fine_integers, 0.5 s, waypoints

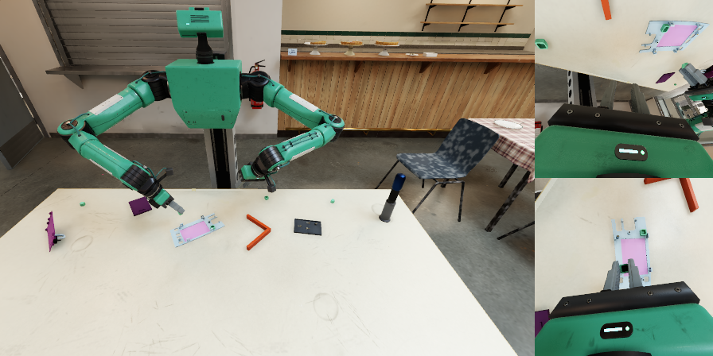R 566 -58 858, -15 53 -84, 77 59 23, 16. L 481 183 918, -29 -56 -78, 54 -76 35, 28. Base. Camera 1297 273 1510, -83 2 -56, 1 100 1
56574,-5833,85755,-11173,-24591,-6147,1567,48139,18314,91762,24844,6429,-6020,2798,0,0,0

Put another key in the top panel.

58412,-8479,80941,-13259,-23066,-3785,0,44878,21655,88560,27438,7197,-2109,2798,-15,19,1
